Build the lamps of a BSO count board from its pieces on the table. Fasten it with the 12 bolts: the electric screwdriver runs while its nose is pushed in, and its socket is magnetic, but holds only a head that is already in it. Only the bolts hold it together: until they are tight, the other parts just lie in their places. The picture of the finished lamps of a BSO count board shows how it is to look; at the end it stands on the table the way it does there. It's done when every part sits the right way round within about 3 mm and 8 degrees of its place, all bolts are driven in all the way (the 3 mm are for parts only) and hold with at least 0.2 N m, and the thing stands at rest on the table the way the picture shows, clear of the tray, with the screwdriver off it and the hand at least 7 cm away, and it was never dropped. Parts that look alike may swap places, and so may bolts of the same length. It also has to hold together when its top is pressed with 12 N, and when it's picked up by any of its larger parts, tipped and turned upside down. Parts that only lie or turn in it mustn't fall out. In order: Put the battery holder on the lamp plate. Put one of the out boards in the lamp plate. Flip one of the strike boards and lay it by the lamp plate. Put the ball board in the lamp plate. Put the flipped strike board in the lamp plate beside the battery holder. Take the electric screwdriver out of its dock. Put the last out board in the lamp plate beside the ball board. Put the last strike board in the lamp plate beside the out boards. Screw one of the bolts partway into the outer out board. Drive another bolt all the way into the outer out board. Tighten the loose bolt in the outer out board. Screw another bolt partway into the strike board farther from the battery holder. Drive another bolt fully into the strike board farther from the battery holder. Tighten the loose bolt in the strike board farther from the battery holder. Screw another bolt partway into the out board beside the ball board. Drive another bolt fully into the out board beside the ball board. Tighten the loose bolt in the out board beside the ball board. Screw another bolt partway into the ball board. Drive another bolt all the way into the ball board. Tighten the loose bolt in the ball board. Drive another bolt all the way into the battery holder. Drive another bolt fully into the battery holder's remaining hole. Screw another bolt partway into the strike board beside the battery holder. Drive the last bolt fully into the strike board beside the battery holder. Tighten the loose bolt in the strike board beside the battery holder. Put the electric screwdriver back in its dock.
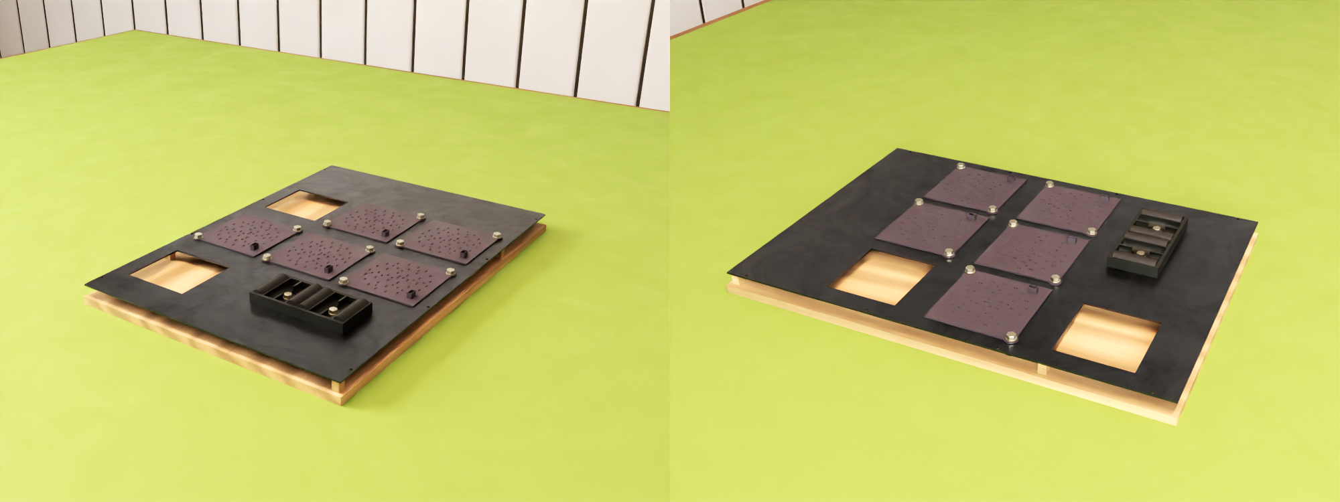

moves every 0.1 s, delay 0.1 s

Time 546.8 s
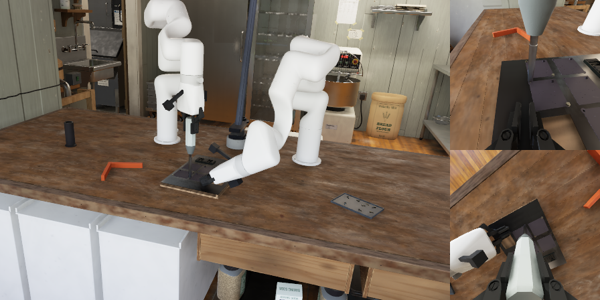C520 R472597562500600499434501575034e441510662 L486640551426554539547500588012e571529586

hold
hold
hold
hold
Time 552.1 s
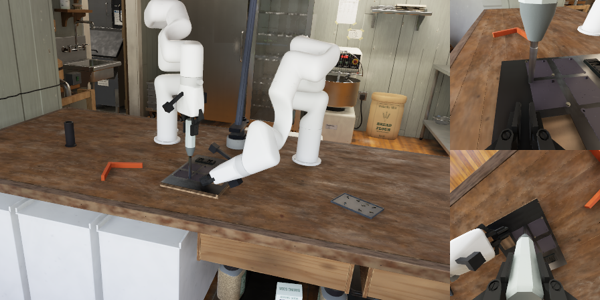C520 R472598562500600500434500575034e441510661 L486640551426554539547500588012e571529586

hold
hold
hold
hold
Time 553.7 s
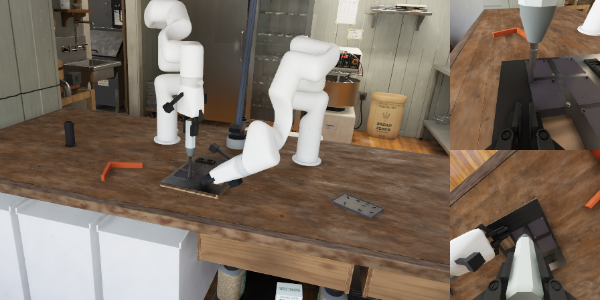C520 R472599562500600500434501575034e441510661 L486640551426554539547500588012e571529586

R500503501
hold
R499504501
hold
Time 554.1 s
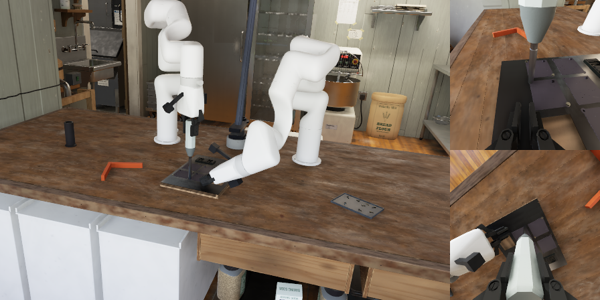C520 R472599563500600499434501575034e441510662 L486640551426554539547500588012e571529586

R499504500
R500504500
R500505500
hold
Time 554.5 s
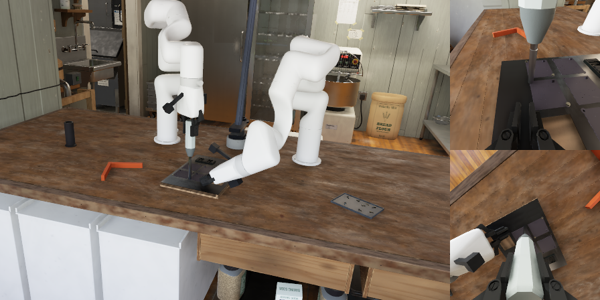C520 R472599562500600499434501575034e441510661 L486640551426554539547500588012e571529586

hold
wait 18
R500503501
R500501501
R500500500
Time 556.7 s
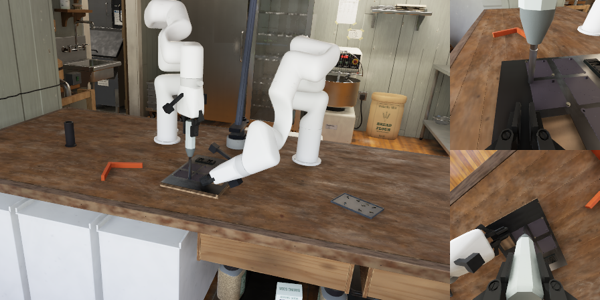C520 R472599562500600499434501575034e441510662 L486640551426554539547500588012e571529586

R500499500
R500497500
R500496500
R500494500
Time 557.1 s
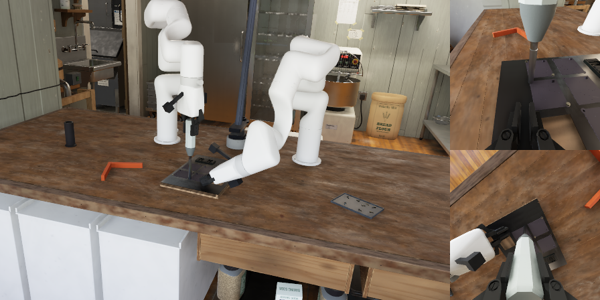C520 R472598563500600499434501575034e441509662 L486640551426554539547500588012e571529586

R500491500
R502488500
R506488502
R516492506
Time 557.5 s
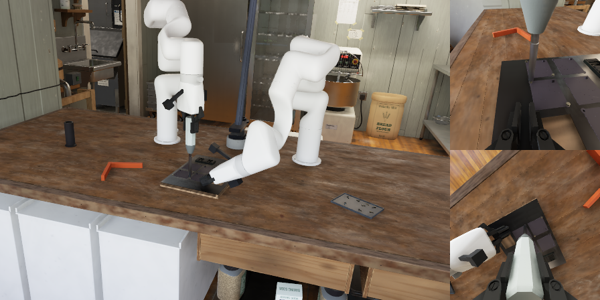C520 R472596563500600499435501576034e441509663 L486640551426554539547500588012e571529586

R525495510
R530499514
R528499513
R525500511
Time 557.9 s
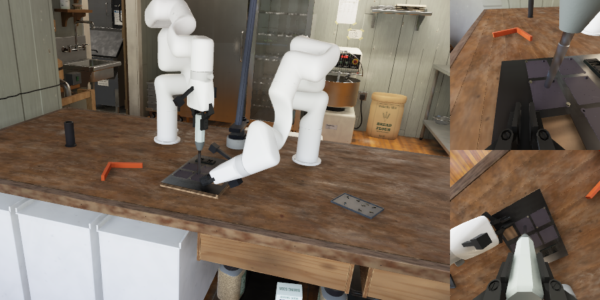C520 R481594567500600499434501575034e441509664 L486640551426554539547500588012e571529586

R519501509
R510504505
R505505501
R501504500
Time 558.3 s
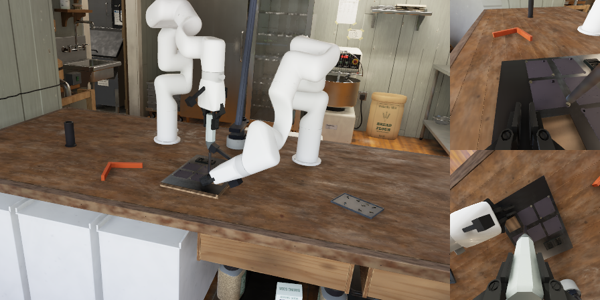C520 R490595571500600499434501575034e443509664 L486640551426554539547500588012e571529586

hold
hold
hold
hold
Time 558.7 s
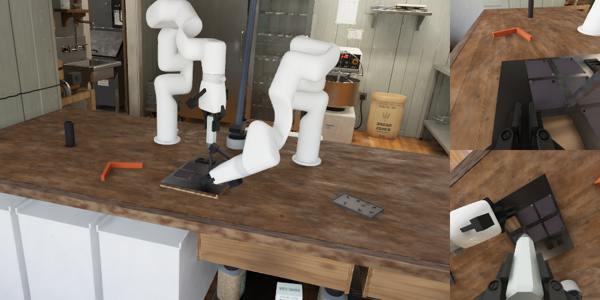C520 R490596571500600499434501575034e443509664 L486640551426554539547500588012e571529586

hold
hold
hold
hold
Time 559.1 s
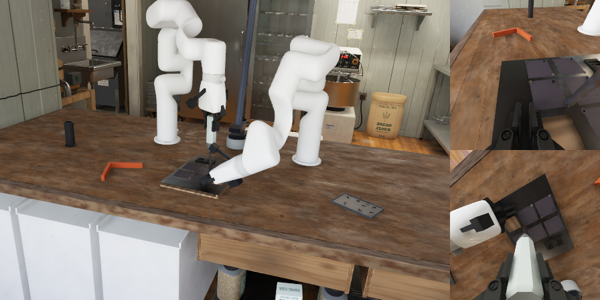C520 R490596571500600499434501575034e443509664 L486640551426554539547500588012e571529586

hold
hold
R500500500
R500501500 L500505500
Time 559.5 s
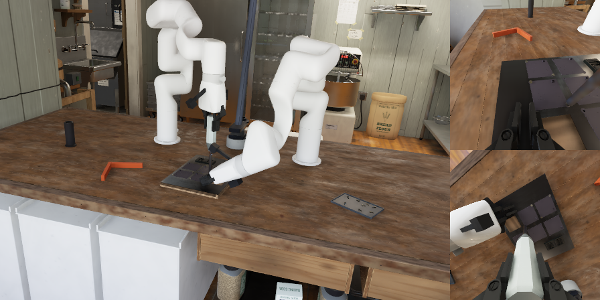C520 R490596571500600499434501575034e443509664 L486640551426554539547500588012e571529586

hold
R500500500
R500500500
hold
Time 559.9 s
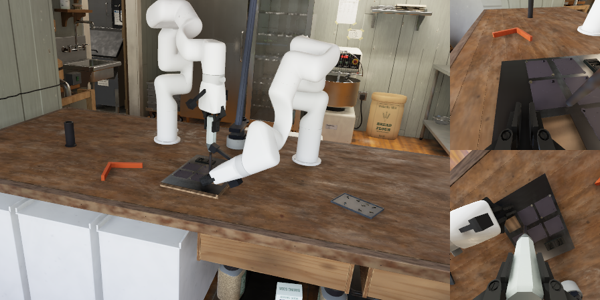C520 R490597571500600499434501575034e443509664 L486640551426554540547500588012e571529586

R500500500
hold
R500500500
hold
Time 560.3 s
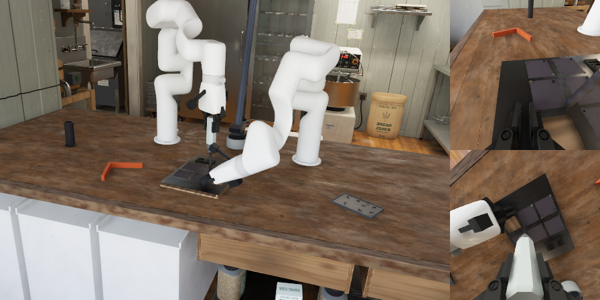C520 R490597571500600499434501575034e443509663 L486640551426554540547500588012e571529586

hold
R499500500
hold
hold
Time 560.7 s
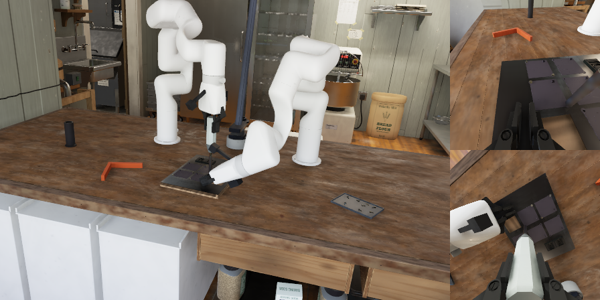C520 R490597571501600499434501575034e443509664 L486640551426554540547500588012e571529586

R500501500 L500505501
R500502500
R500503500
R500505500
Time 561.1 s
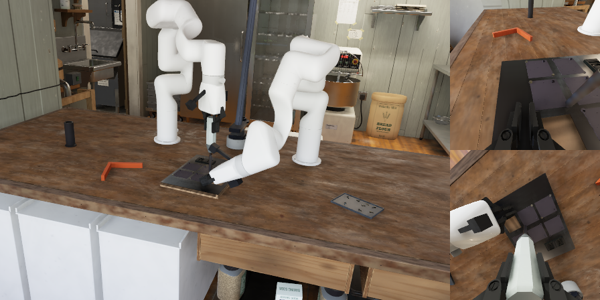C520 R490597571501600499434501576034e443509663 L486640551426554540547500588012e571529586

R500507500
R500507500
R500506501
hold
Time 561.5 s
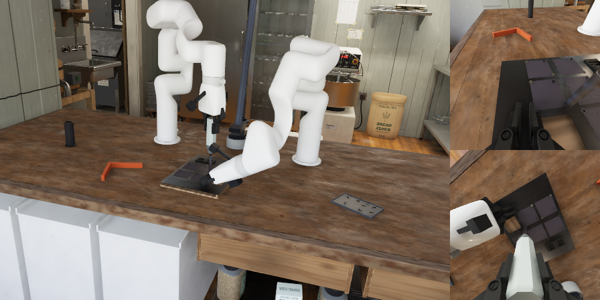C520 R490599570500600500434501575034e443509663 L486640551426554540547500588012e571529586

hold
hold
hold
hold
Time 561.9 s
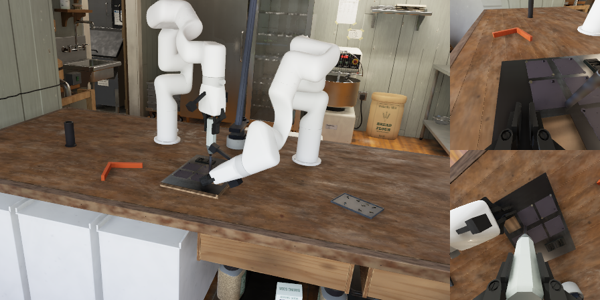C520 R490599570500600500434501575034e443509663 L486640551426554540547500588012e571529586

hold
R499505500
hold
hold
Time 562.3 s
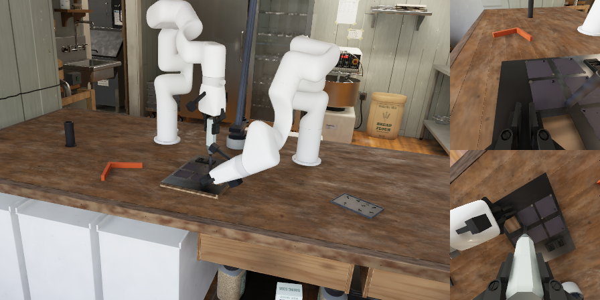C520 R490599570500600500434501575034e443510663 L486640551426554540547500588012e571529586

R500504501
hold
hold
hold
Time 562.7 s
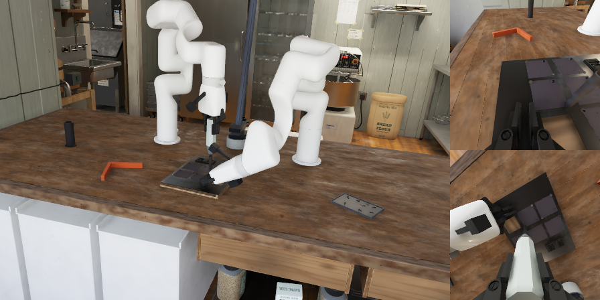C520 R490599570500600499434501576034e443509663 L486640551426554540547500588012e571529586

hold
hold
hold
hold
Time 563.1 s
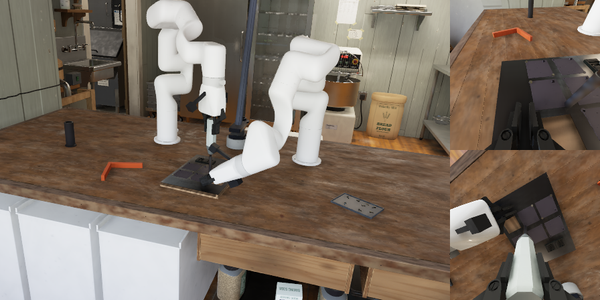C520 R490599571500600499434501575034e443509663 L486640551426554540547500588012e571529586

hold
hold
hold
hold
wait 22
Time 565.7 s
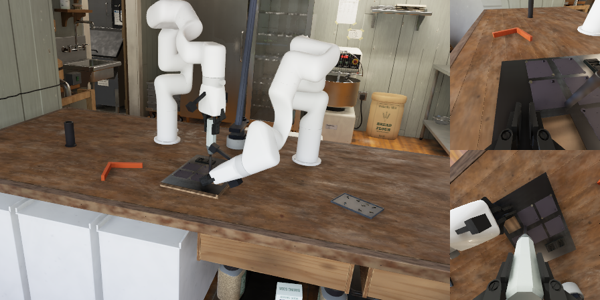C520 R490599571500600499434501575034e443509663 L486640551426554540547500588012e571529586

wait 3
R499503500
R499501500
R499499501
R500498501
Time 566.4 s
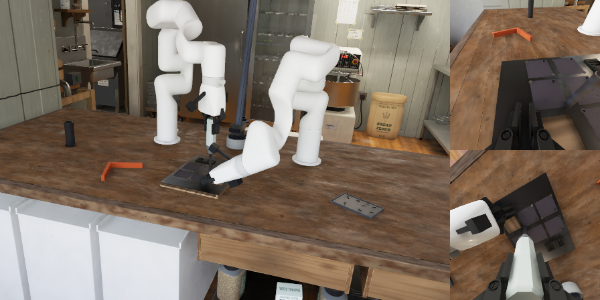C520 R490598571501600499434501575034e443509663 L486640551426554540547500588012e571529586

R500497500
R500495500
R500493500
R500489499 L501503500
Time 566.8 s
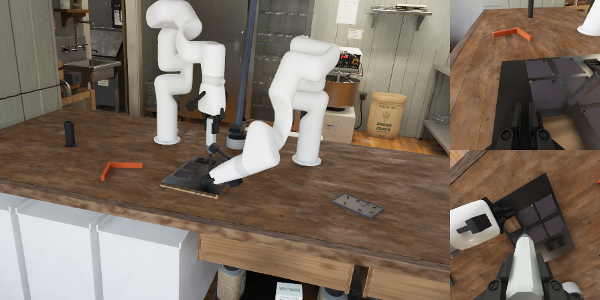C520 R490598571501600499434502575034e443509664 L486640551426554540547500588012e571529586

R500482499 L506496498499500498500
R500478500 L513488495499499497497
R501473500 L519479492498498496500
R501471500 L525475492497497493500
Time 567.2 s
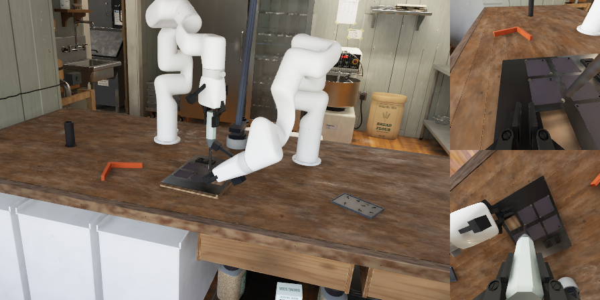C520 R490589571500600499434501576034e442509665 L491636549427557538546500589008e574525590

R500474500 L533472492494496488500
R500478500 L540471493493494484500
R500484500 L544472493493491481500
R500489500 L546474493493488480500
